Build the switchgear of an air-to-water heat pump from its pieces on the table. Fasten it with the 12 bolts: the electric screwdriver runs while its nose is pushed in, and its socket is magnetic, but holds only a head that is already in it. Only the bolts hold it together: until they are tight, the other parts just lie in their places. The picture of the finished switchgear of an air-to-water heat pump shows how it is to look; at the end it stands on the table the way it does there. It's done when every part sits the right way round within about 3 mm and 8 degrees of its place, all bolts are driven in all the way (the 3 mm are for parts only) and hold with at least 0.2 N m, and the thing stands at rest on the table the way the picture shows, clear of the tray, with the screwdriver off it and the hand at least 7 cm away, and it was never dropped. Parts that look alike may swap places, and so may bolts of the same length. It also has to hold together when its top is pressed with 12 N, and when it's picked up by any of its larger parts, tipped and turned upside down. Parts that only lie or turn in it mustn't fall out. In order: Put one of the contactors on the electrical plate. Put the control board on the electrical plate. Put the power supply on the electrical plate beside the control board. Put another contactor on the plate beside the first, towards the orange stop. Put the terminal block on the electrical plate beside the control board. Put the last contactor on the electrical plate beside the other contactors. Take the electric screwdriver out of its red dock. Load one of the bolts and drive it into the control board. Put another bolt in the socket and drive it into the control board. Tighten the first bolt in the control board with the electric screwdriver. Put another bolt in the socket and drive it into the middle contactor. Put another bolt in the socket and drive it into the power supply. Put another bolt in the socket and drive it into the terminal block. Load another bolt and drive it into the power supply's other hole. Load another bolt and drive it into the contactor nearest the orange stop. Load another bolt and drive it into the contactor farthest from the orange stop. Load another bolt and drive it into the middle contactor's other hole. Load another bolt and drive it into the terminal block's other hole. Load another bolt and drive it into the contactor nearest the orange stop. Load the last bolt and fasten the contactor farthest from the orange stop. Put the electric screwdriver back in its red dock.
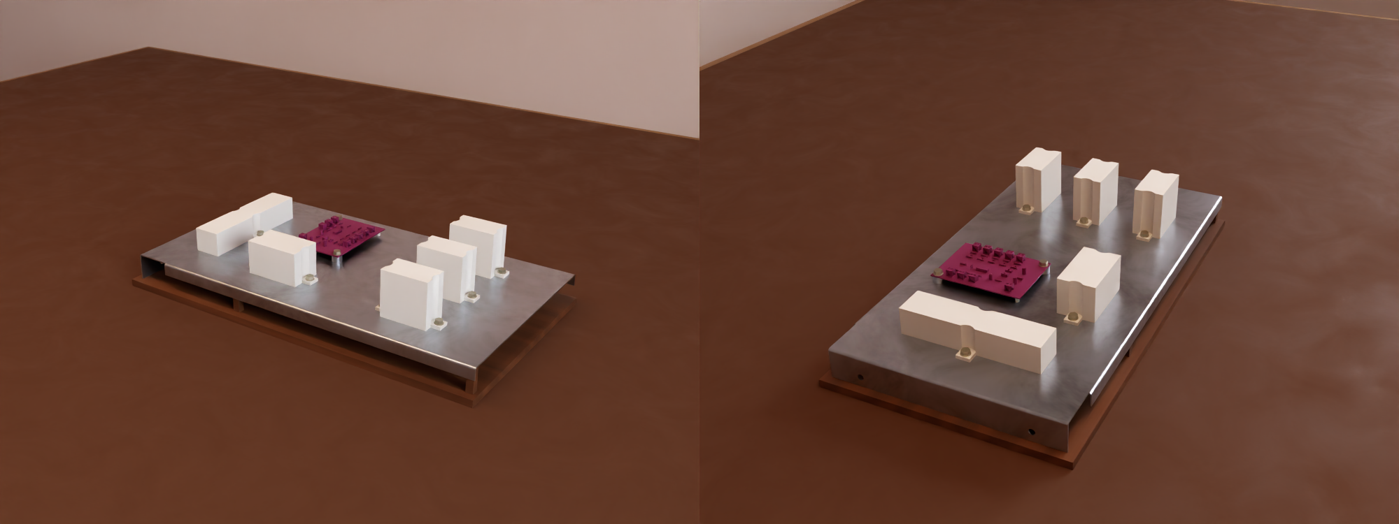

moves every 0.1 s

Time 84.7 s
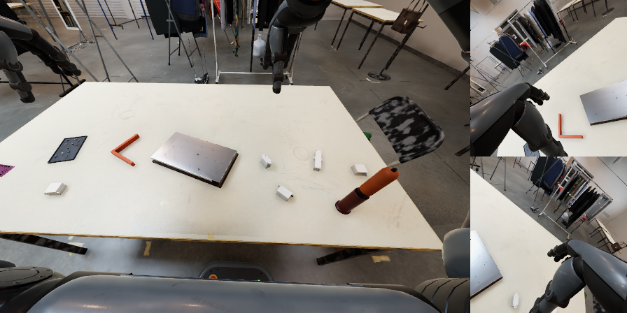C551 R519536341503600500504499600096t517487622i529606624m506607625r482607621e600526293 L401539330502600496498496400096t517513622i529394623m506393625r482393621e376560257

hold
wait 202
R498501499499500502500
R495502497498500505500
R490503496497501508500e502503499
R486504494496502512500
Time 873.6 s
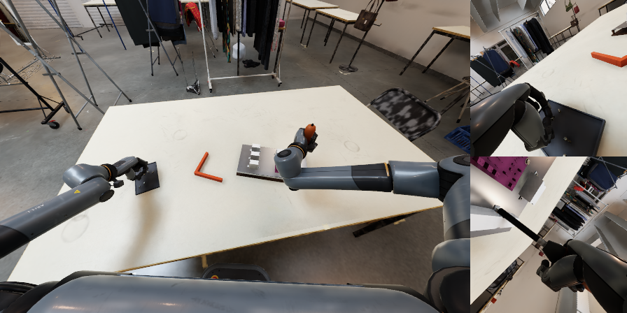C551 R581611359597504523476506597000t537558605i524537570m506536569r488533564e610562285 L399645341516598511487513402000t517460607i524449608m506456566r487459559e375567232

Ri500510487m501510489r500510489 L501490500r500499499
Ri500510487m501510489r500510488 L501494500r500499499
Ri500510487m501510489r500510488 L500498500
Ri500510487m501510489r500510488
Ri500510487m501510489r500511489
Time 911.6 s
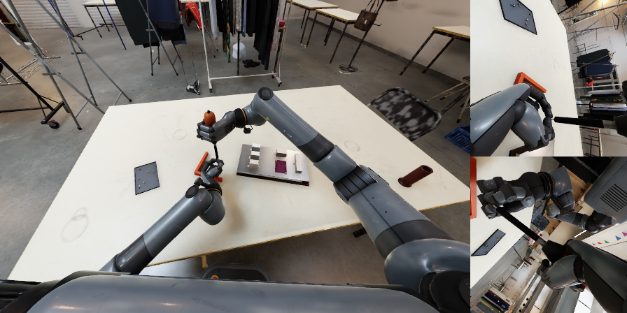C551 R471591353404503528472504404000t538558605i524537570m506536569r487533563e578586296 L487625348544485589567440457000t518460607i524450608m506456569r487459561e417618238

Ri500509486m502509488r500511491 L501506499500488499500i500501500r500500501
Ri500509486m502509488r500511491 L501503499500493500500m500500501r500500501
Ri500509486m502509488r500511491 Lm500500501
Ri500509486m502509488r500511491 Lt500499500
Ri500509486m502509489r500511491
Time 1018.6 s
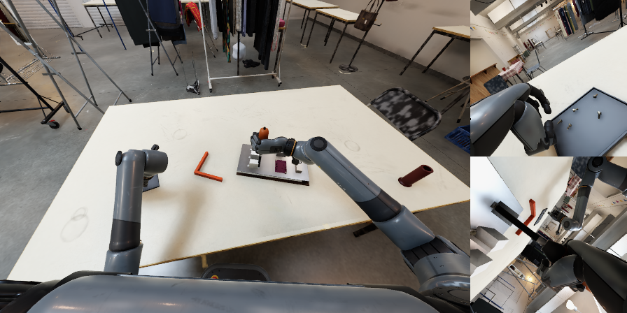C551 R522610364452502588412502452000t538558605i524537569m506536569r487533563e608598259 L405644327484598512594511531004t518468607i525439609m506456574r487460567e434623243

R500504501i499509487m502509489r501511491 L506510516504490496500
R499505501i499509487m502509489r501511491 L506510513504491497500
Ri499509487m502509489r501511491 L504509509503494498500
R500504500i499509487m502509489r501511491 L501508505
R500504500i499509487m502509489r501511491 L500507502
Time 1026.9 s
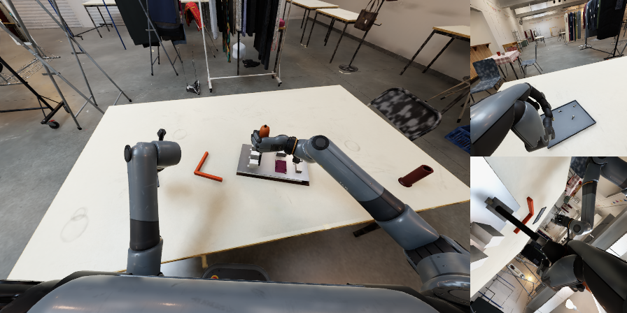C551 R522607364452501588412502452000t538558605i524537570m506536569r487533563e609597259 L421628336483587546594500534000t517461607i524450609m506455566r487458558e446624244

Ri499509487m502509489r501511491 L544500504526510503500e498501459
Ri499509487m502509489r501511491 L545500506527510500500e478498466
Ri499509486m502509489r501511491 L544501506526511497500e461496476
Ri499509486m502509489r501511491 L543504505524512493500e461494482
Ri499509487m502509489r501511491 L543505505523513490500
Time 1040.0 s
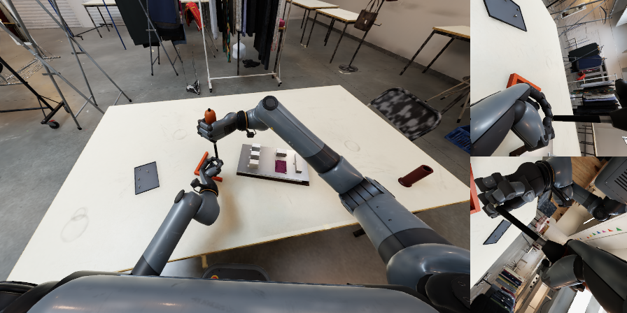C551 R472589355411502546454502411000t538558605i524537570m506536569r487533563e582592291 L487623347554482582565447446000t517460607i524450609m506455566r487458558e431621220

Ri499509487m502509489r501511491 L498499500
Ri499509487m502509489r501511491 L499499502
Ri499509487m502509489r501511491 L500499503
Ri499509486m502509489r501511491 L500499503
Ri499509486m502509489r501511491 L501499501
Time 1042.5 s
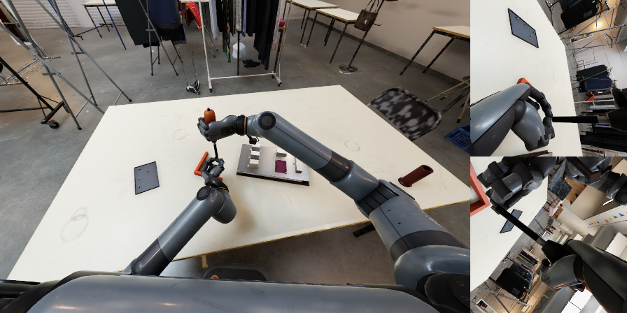C551 R475590359430504571429503430000t538558605i524537570m506536569r488533563e592588288 L487622348528488595578446470000t518460607i524449610m506455566r487458558e429622236

R503499498501502501500i499509486m502509489r501511491e507494499 L500497500500497500500
R497502496500490500500i499509486m502509489r501511491 L498499501500509500500
R493502493500482500500i499509487m502509489r501511492 L497499501500518500500
R492501492500477500500i499509487m502509489r501511492 L497498501500522500500
R493500492500476500500i499509486m502509489r501511492e475501514 L497498501501524500500t501498499i500504497
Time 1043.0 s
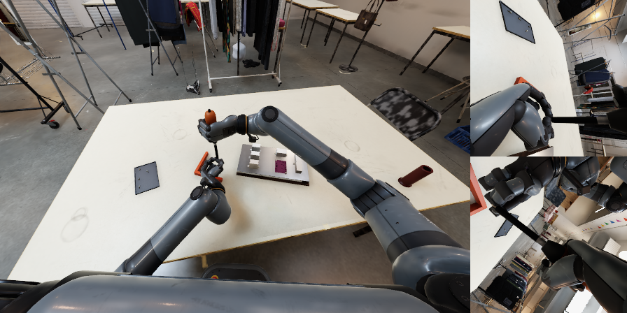C551 R473590357418502557443503418000t538558605i524537570m506536569r487533563e587591289 L487622348543488589572446457000t517460606i524449609m506455566r487458558e420619235

R495499493500477500500i499509486m502509489r501511491 L498498501501524500500
R496499493500478500500i499509487m502509489r501511491 L498498501500523500500
R496499494499484500500i499509487m502509489r501511491 L499498501500517500500t501498500
Ri499509487m502509489r501511491
R499499499500499500500i499509487m502509489r501511491
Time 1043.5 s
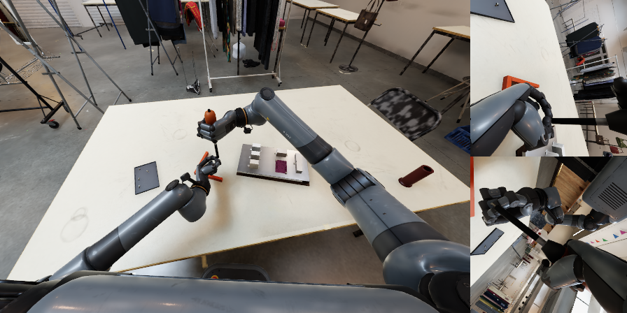C551 R471590353404503529471502404000t538558605i524537569m506536569r487533563e577589295 L487622346569487571555446436000t517459606i524450609m506455566r487458558e402609239

Ri499509487m502509489r501511491
Ri499509487m502509489r501511491
Ri499509487m502509489r501511491
Ri499509487m502509489r501511491
Ri499509487m502509489r501511491 Lt501500500i500503499m500500501r500500501
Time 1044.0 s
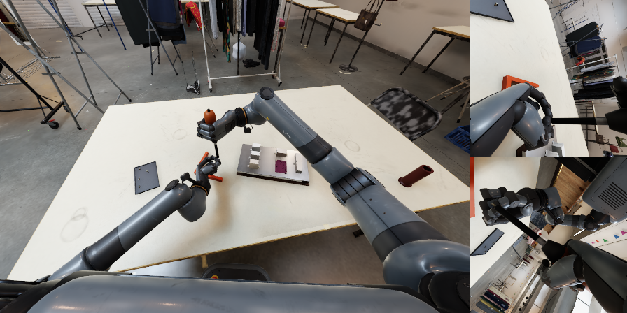C551 R471590353404503529471503404000t538558605i524537569m506536569r487533563e577588296 L486622346569487571555446436000t517459606i524450609m506455566r487458558e402609240

Ri499509487m502509489r501511491 L501501500500498500500r500500502
Ri499509487m502509489r501511491 L501503500500495500500i500502499m500501502
Ri499509487m502509489r501511491 L502504499499491500500m500501502r500501502
Ri499509487m502509489r501511491 L502506499499488500500m500500502
Ri499509487m502509489r501511491 L502508499500486501500m500500502r500501502
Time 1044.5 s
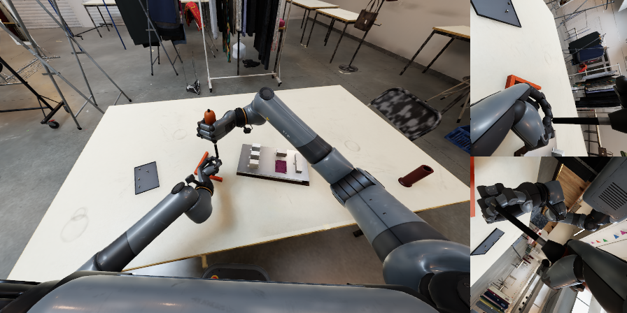C551 R471590353404503529471503404000t538558605i524537569m506536569r487533563e577588296 L487623347560487579562445443000t517459607i524450609m506456568r487459561e409614237

Ri499509487m502509489r501511491 L502509499500485501500i500501499m500500502
Ri499509487m502509489r501511491 L501506500500488500500
Ri499509487m502509489r501511491 Lm500500501r500500501
Ri499509487m502509489r501511491 L500501499
Ri499509487m502509489r501511490
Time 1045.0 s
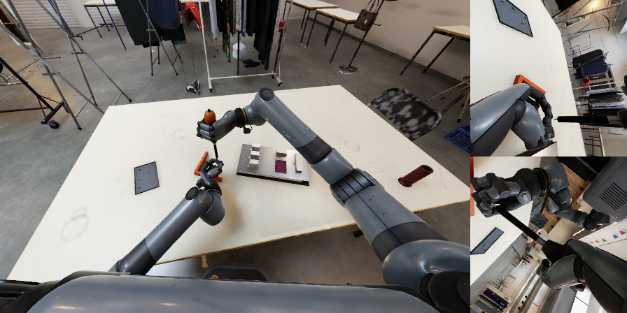C551 R471590353404502529471502404000t538558605i524537569m506536569r487533563e576589295 L487626348547487587570446454000t517459606i524450609m506456570r487459562e419619234

Ri499509487m502509489r501511490
Ri499509487m502509489r501511491 L500500500
Ri499509487m502509489r501511491
Ri499509487m502509489r501511491
Ri499509487m502509489r501511491
Ri499509487m502509489r501511491
Ri499509487m502509489r501511491
Ri499509487m502509489r501511491
Ri499509487m502509489r501511491
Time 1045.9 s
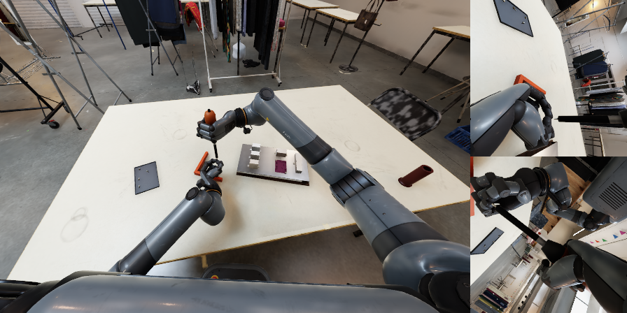C551 R471590353404502529471502404000t538558605i524537569m506536569r488533563e577589295 L487626348547487587570446454000t517459606i524450609m506456570r487459563e419619234

Ri499509487m502509489r501511491
Ri499509487m502509489r501511491
Ri499509487m502509489r501511491
Ri499509487m502509489r501511491
Ri499509487m502509489r501511491
Ri499509487m502509489r501511491
Ri499509487m502509489r501511491
Ri499509487m502509489r501511491
Ri499509487m502509489r501511491
Ri499509487m502509489r501511491
Ri499509487m502509489r501511491
Ri499509487m502509489r501511491
Ri499509487m502509489r501511491
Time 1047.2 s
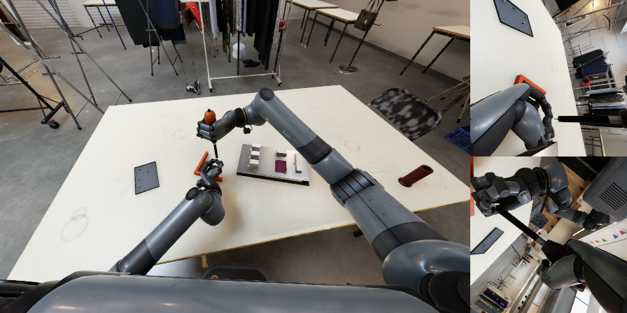C551 R471590353404502529471502404000t538558605i524537569m506536569r487533563e577589295 L487626348547487587570446454000t517459606i524450609m506456570r487459563e419619234

Ri499509487m502509489r501511491
Ri499509487m502509489r501511491
Ri499509487m502509489r501511491
Ri499509487m502509489r501511491
Ri499509487m502509489r501511491
Ri499509487m502509489r501511491
Ri499509487m502509489r501511491
Ri499509487m502509489r501511492
Ri499509487m502509489r501511492
Ri499509487m502509489r501511491
Ri499509487m502509489r501511491
Ri499509487m502509489r501511491
Ri499509487m502509489r501511491
Ri499509487m502509489r501511491
Ri499509487m502509489r501511491
Ri499509487m502509489r501511491
Ri499509487m502509489r501511491
Ri499509487m502509489r501511491
Ri499509487m502509489r501511491
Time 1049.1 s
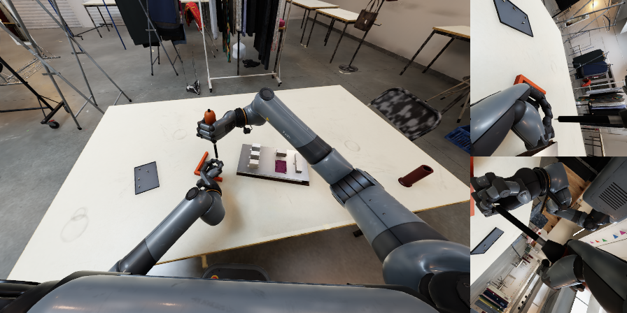C551 R471590353404502529471502404000t538558605i524537569m506536569r487533563e577589295 L487626348547487587570446454000t517459606i524450609m506456570r487459563e419619234

Ri499509487m502509489r501511491
Ri499509487m502509489r501511491
Ri499509487m502509489r501511491
Ri499509487m502509489r501511491
Ri499509487m502509489r501511491
Ri499509487m502509489r501511491
Ri499509487m502509489r501511491
Ri499509487m502509489r501511491
Ri499509487m502509489r501511491
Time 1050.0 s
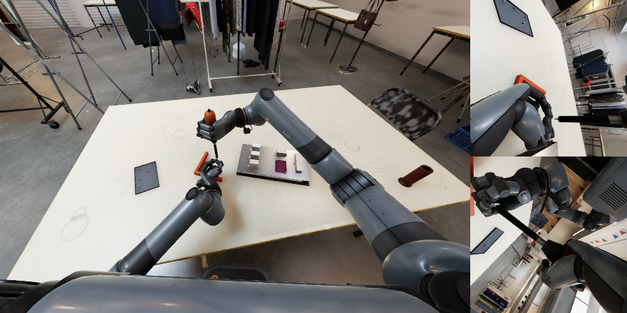C551 R471590353404502529471502404000t538558605i524537569m506536569r487533563e577589295 L487626348547487587570446454000t517459606i524450609m506456570r487459563e419619234

Ri499509487m502509489r501511491
Ri499509487m502509489r501511491
Ri499509487m502509489r501511491
Ri499509487m502509489r501511491
Ri499509487m502509489r501511491
Ri499509487m502509489r501511491
Ri499509487m502509489r501511491
R500498500i499509487m502509489r501511491
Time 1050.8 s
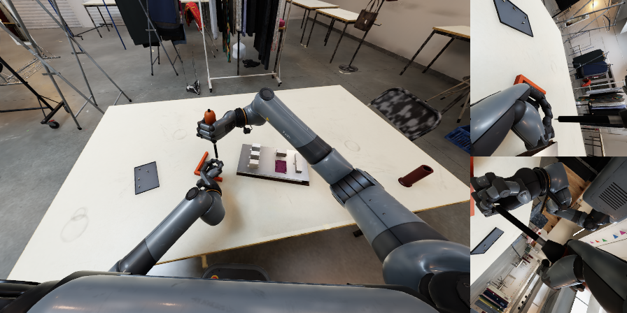C551 R471590353404502529471502404000t538558605i524537569m506536569r487533563e577589295 L487626348547487587570446454000t517459606i524450609m506456570r487459563e419619234

R501493500i499509487m502509489r501511491 L498498500502502502500t500502501i500498500m500500501r500500501
R503489501500501499500i499509487m502509489r501511491 L495495501504505505500t500506501i501493500m500500503r500500503
R512490507500506499500i499509487m502509489r501511491e514497497 L490491503506509510500t500508501i501490500m500500504r500500504
R523494513500512500500i499509487m502509489r501511491 L487486505509513514500
R535499518500517500500i499509487m502509489r501511491e531502483 L484483506512516517500t500504500m500500502
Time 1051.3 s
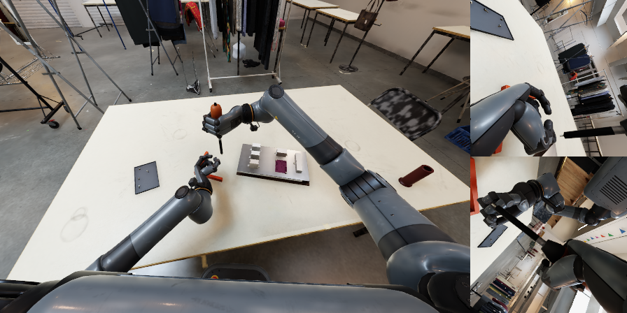C551 R478586358409502540460502409000t538558605i524537570m506536569r487533563e582588294 L483622349563487577569464438002t517467607i525440609m506456574r487459567e409614236

R542501522500520500500i499509487m502509489r501511491 L482481506513519519500
R543503523500521500500i499509487m502509489r501511491 L480480506514520520500i500499500
R540505522500521500500i499509487m502509489r501511491e529501479 L480481507514520520500
R540505524500521499500i499509487m502509489r501511491 L480480508514520520500
R541505526500521499500i499509487m502509489r501511491 L480479508514519520500
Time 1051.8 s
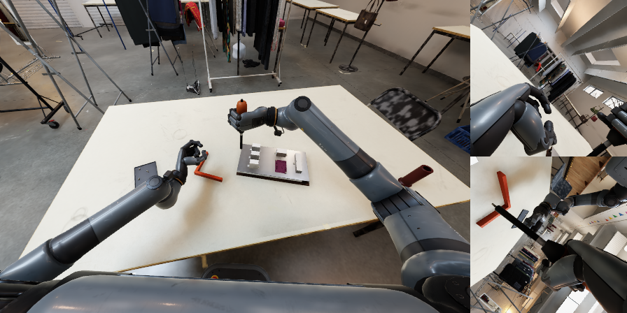C551 R501589371431502572428503431000t538558605i524537569m506536569r487533563e598589283 L472614351589500546546507412004t517468607i525439609m506456575r487459567e389596241

R540505525500521500500i499509487m502509489r501511491e520496484 L482480509513518519500
R538504523500520500500i499509487m502509489r501511491 L484482509513518518500
R537504524500520500500i499509487m502509489r501511491e517490489 L483484509513518518500e533541484
R538505525500521500500i499509487m502509489r501511491 L479487508513518519500
R536508524500520500500i499509487m502509489r501511491e515484494 L481483506515520518500
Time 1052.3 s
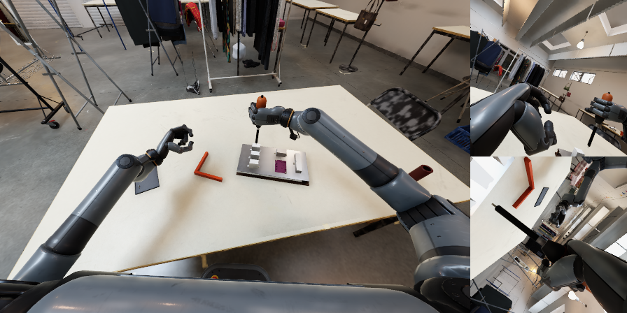C551 R522592385463501593407503463000t538558605i524537569m506536569r487533563e607586276 L460607355595526518506539408005t517468607i525439609m506456575r487459567e396604238

R533513522500517500500i499509487m502509489r501511491e513482498 L483485506515521518500
R523519515500512500500i499509487m502509489r501511491 L484486505515521518500
R511524506i499509487m502509489r501511491 L484488505515521518500
R502524500i499509487m502509489r501511491 L483488504516521518500
R500518500499501499500i499509487m502509489r501511490 L483489503516521518500
